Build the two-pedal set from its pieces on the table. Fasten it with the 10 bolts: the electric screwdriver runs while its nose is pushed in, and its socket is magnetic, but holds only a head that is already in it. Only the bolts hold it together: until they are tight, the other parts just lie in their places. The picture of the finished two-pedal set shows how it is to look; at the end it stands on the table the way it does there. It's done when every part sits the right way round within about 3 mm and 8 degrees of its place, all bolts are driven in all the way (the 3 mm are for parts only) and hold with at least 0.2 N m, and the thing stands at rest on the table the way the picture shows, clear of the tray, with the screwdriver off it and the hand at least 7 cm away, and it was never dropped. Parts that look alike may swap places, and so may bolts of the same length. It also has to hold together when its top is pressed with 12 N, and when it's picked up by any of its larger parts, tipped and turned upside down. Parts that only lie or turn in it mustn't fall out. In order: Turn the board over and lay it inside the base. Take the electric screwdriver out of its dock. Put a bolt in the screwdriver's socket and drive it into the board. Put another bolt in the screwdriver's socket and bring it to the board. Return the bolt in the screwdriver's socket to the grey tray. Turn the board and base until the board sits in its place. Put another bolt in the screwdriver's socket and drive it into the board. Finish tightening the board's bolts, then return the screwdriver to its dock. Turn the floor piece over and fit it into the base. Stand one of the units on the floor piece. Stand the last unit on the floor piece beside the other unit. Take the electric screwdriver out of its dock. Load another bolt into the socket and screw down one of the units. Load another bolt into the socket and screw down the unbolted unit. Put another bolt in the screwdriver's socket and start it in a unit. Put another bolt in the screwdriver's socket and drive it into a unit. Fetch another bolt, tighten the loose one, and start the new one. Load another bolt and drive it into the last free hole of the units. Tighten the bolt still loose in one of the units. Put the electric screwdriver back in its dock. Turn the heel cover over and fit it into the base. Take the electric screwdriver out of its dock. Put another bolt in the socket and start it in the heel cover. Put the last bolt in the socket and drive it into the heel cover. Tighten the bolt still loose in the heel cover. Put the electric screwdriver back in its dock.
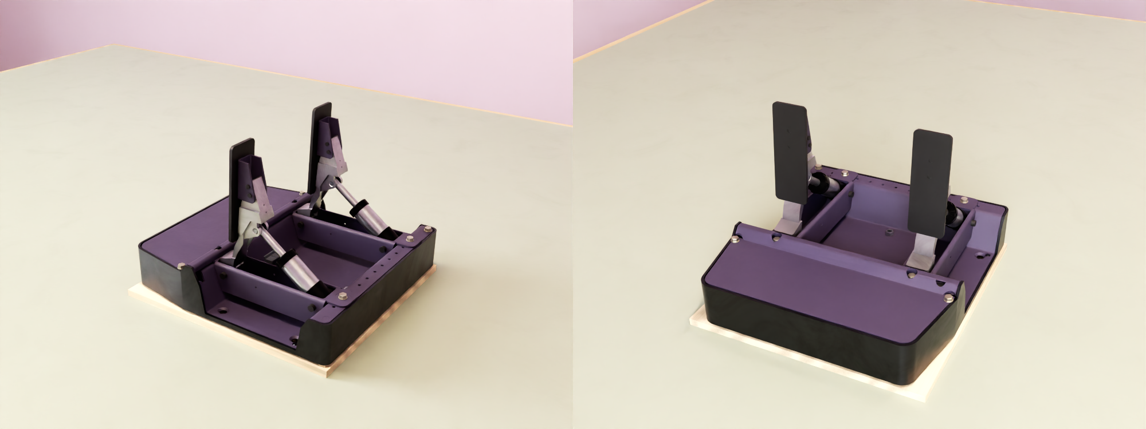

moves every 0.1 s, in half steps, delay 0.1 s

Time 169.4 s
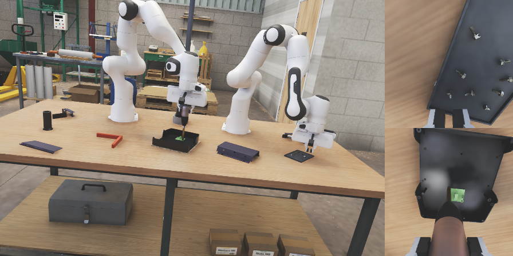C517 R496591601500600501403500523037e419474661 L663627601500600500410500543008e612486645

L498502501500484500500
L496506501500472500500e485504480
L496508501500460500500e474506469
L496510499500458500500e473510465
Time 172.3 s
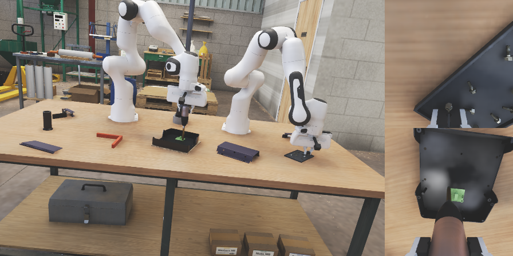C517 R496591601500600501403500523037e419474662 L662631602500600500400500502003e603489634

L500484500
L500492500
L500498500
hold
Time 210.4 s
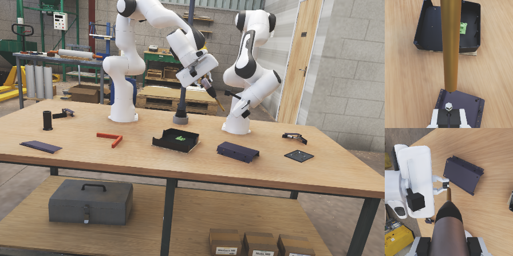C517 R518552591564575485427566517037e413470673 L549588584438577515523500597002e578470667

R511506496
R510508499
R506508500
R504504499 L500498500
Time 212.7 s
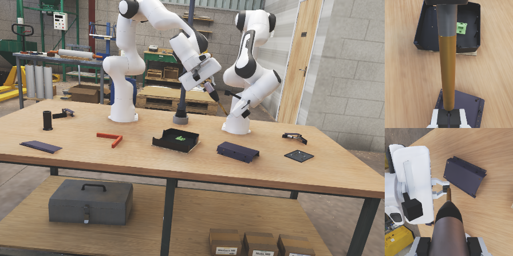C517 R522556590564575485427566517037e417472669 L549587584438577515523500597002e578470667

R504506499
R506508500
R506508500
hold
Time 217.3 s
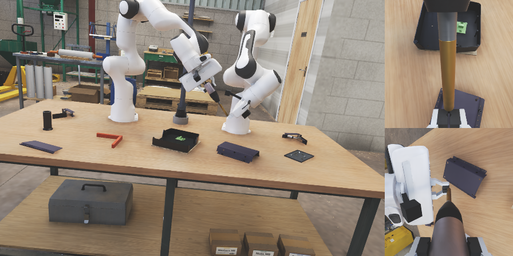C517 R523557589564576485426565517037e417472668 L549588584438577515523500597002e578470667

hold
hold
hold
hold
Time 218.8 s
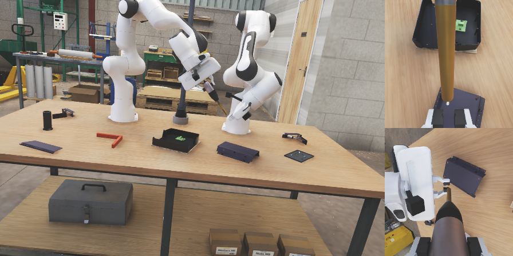C517 R521555590564576485426565517037e416471670 L550590584437576515523500597010e578471664

R459522529505500520500 L469536534503498516497
R450536539507500527500 L454536544505498520500
R444546541507500533500 L446536551504498524500
R444550541508498535500 L444538558505496526500
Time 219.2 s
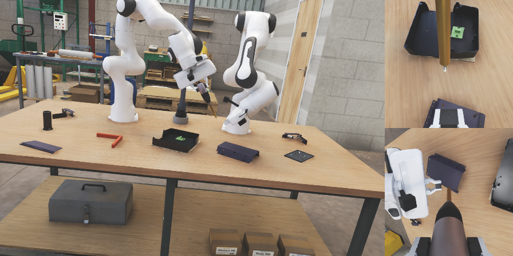C517 R513560596551585487417553520037e412470675 L544598590429569515522501598000e577472659

R444552539511498537500 L443534560507496525500
R445552538509500537500 L441530561507496525500
R448554539508500535500 L440532559505496526500
R453554542509500533500 L439536557505496526500
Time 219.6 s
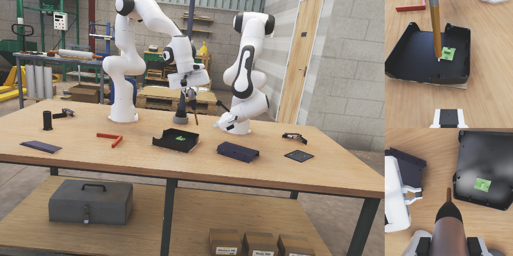C517 R500571604526596493406527522037e410469677 L532605602417554516519501598000e574474653

R459550533508500529500 L440538553506498523500
R469546526507500525500 L442538546505498520500
R479532518503500516500 L447536535503498516500
R487520511503500508500 L454532527503500509500
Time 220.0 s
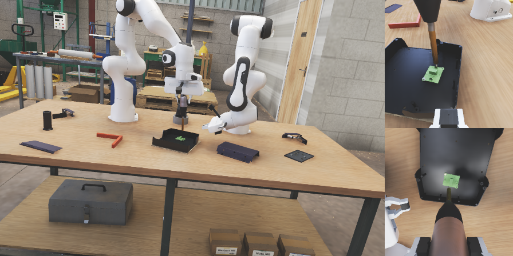C517 R491583611504600498403504523037e411470676 L519613613409539515517501599000e569480642

R493508505 L469524513501500504500e474522475
R498504501501500502500 L481514507
R500498500501500502500 L492506503
hold
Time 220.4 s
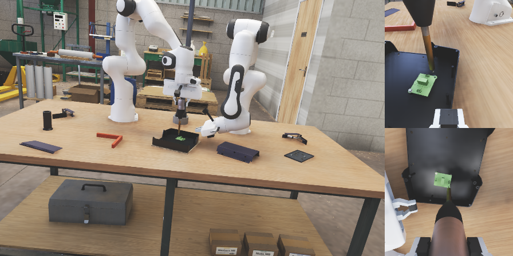C517 R490586613500600499403501523037e412470675 L512619617407535516517500599000e564484636

hold
hold
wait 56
R500502500
R500506500
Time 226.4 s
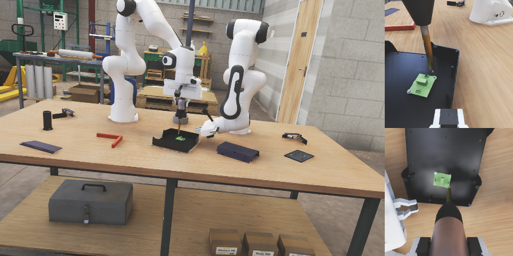C517 R490586613500600500403500523037e412470675 L511619617408535516517500599000e564484636

R500510500
R502512499
R500512500
R498508501
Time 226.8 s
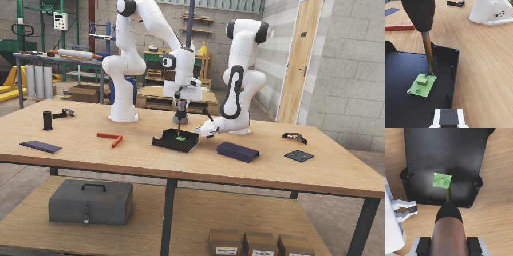C517 R490588613500600500403500523037e413470673 L511619617408535516517500599000e564484636

R498504501
R500504500
hold
R500502500
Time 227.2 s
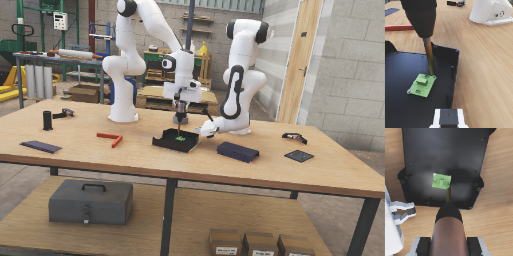C517 R490589613500600500403500523037e414471672 L511619617408535516517500599000e564484636

R500504500
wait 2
R498502501
hold
R497504499
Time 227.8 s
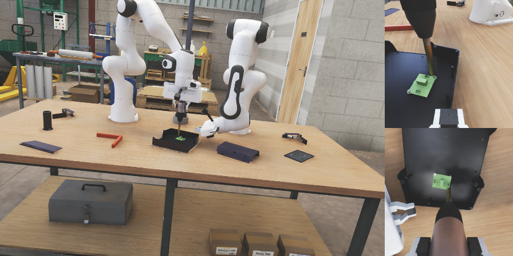C517 R490590613500600500403500523037e414471672 L511619617408535516517500599000e564484636

hold
hold
hold
hold
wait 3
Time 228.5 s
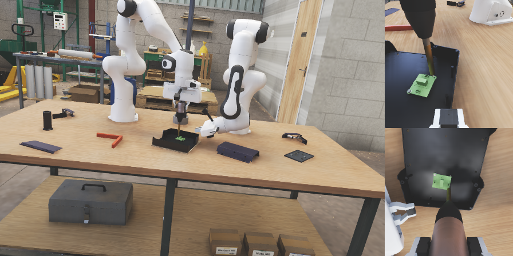C517 R489590613500600500403500523037e414471672 L511619617408535516517500599000e564484636

hold
hold
hold
hold
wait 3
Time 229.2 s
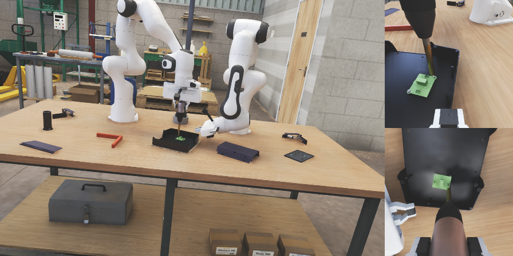C517 R489590613500600500403500523037e414471672 L511619617408535516517500599000e564484636

hold
hold
hold
hold
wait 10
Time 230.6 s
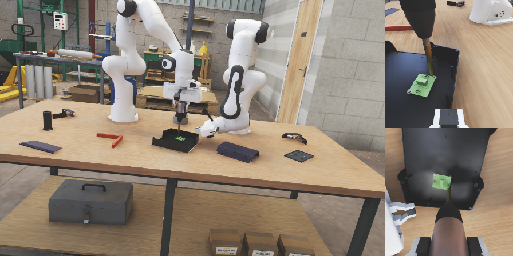C517 R489590613500600500403500523037e414471672 L511619617408535516517500599000e564484636

hold
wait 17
R498500501
hold
R498498501
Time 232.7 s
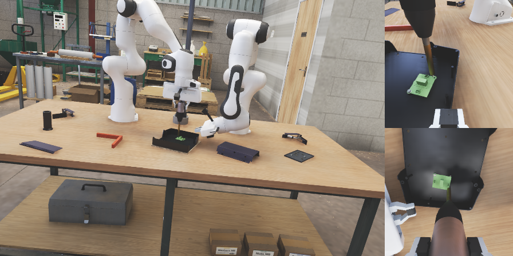C517 R489589613500600500403500523037e414471672 L511619617408535516517500599000e564484636

R500496500
hold
hold
R500498500
R500500500
R500502500
R500502500
hold
hold
R500504500
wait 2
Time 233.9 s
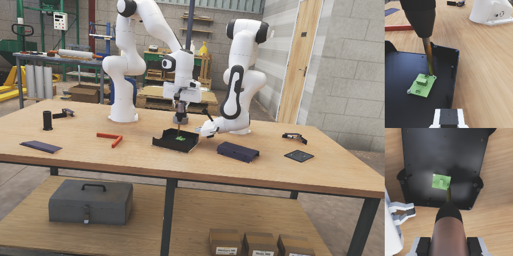C517 R489590613500600500403500523037e414471672 L511619617408535516517500599000e564484636

hold
hold
hold
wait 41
R500500500
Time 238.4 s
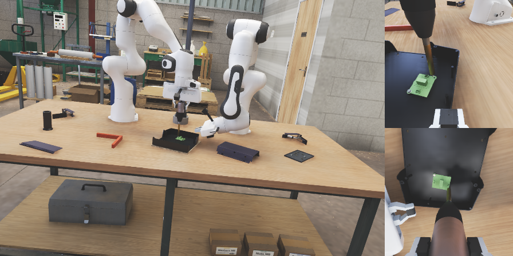C517 R489589613500600500403500523037e414471672 L511619617408535516517500599000e564484636

R501498502
R501496502
hold
R501496497
R501498497
R502500499
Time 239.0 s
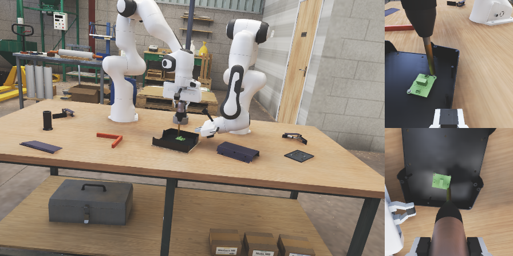C517 R489589613500600500403500523037e413471672 L511619617408535516517500599000e564484636

R502502499
R500502500
hold
hold
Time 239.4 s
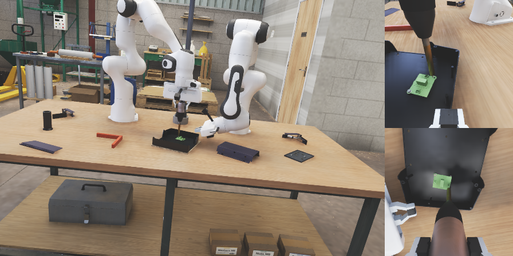C517 R490589613500600500403500523037e414471672 L511619617408535516517500599000e564484636

R501502502
hold
hold
R498504501
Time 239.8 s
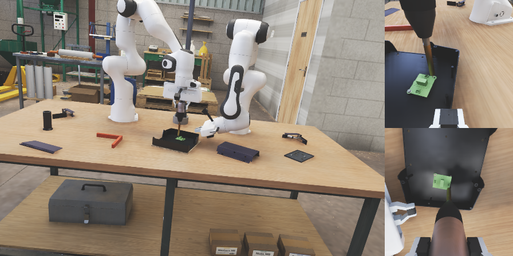C517 R490589613500600499403500523037e414471672 L511619617408535516517500599000e564484636

hold
hold
hold
hold
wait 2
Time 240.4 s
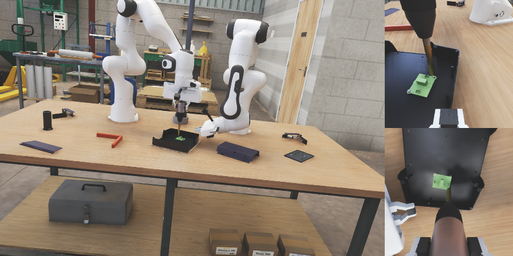C517 R490590613500600499403500523037e414471672 L511619617408535516517500599000e564484636

hold
hold
hold
hold
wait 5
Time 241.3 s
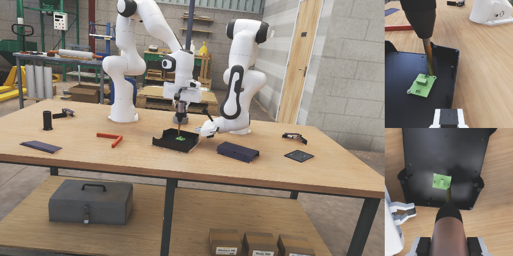C517 R490590613500600499403500523037e414471672 L511619617408535516517500599000e564484636

hold
hold
hold
hold
hold
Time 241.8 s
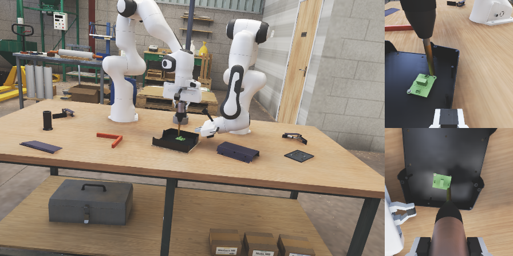C517 R490590613500600499403500523037e414471672 L511619617408535516517500599000e564484636

hold
hold
hold
hold
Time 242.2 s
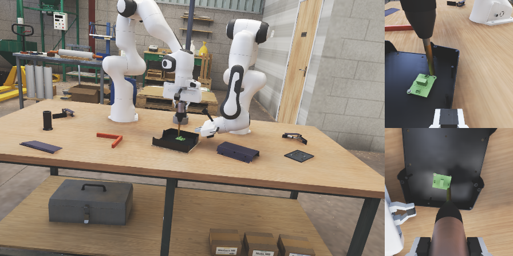C517 R490590613500600499403500523037e414471672 L511619617408535516517500599000e564484636

hold
hold
hold
hold
hold
hold
hold
hold
R500502500
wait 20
R500500500
R500498500
R500496500
R500494500
R500496500
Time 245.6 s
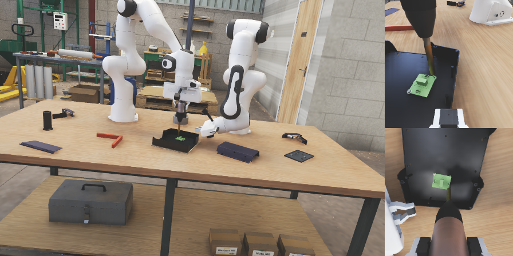C517 R489589613500600500403500523037e414471672 L511619617408535516517500599000e564484636

hold
R498500501
R498502501
hold
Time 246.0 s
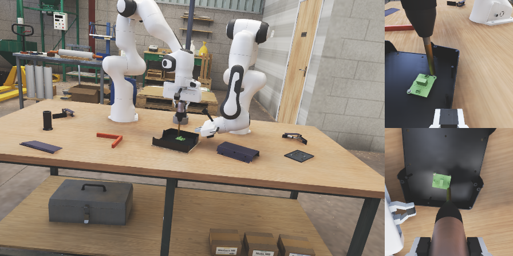C517 R489589613500600500403500523037e413471673 L511619617408535516517500599000e564484636

R499502498
hold
hold
R500504500
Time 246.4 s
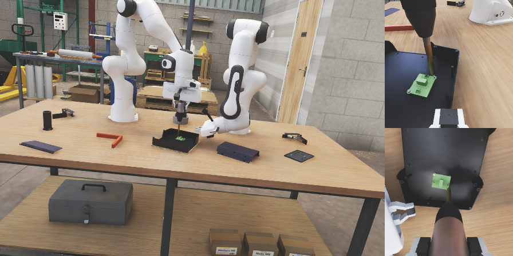C517 R489590613500600500403500523037e413471672 L511619617408535516517500599000e564484636

hold
hold
hold
hold
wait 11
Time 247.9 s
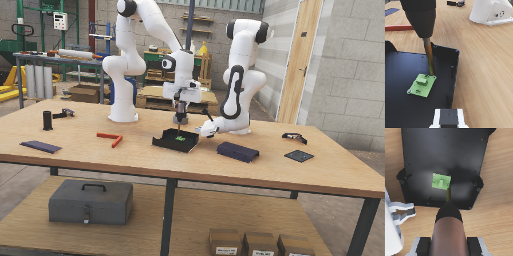C517 R489590613500600500403500523037e414471672 L511619617408535516517500599000e564484636

hold
hold
hold
hold
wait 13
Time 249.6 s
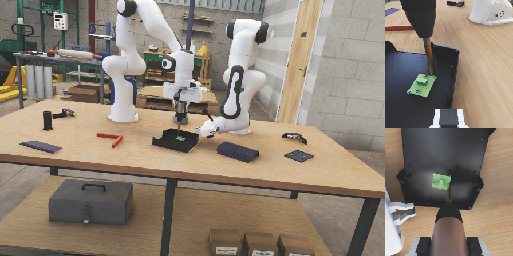C517 R489590613500600500403500523037e414471672 L511619617408535516517500599000e564484636

hold
hold
hold
hold
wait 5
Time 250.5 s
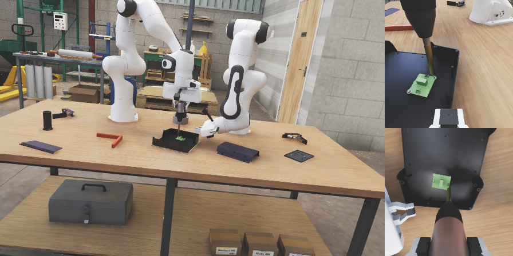C517 R489590613500600500403500523037e414471672 L511619617408535516517500599000e564484636

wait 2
R501500502
hold
R500498500
R500496500
hold
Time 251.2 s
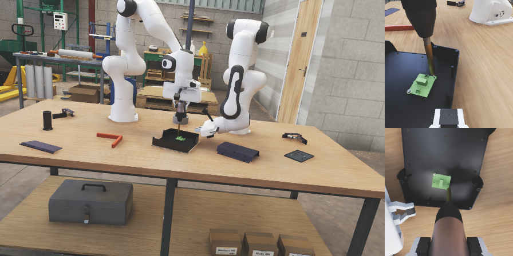C517 R489589613500600500403500523037e413471672 L511619617408535516517500599000e564484636

hold
R500500500
R499502498
R500502500
R500502500
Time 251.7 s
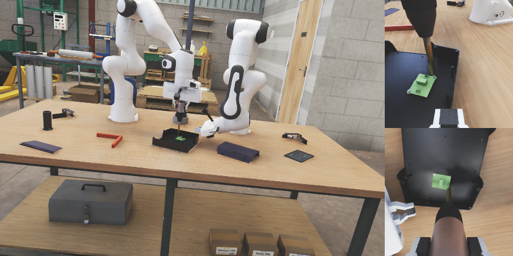C517 R489589613500600500403500523037e414471672 L511619617408535516517500599000e564484636

hold
R500504500
hold
hold
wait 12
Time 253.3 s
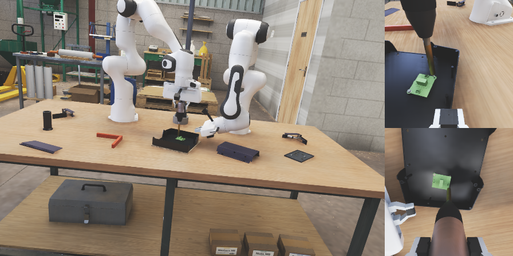C517 R489590613500600500403500523037e414471672 L511619617408535516517500599000e564484636

hold
hold
hold
hold
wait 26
